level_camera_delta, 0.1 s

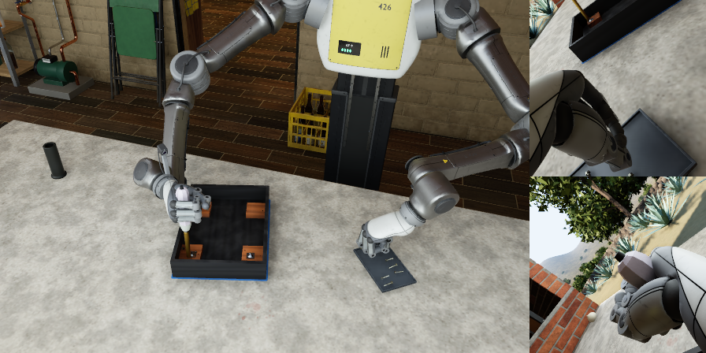R -115 660 788, 98 -2 -22, -22 -4 -98, 0, tips 23 66 114, 22 45 69, 6 44 69, -11 40 64. L 280 834 808, 0 100 5, 100 0 9, 0, tips 19 -45 122, 20 -57 123, 7 -48 70, -11 -45 63. Base. Camera 863, 0 59 81, 100 0 0

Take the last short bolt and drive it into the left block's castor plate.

R500504501500500498500t501503498i501506494m500505496r499507493 L500500500t500497499i501503498m500500500r500500500
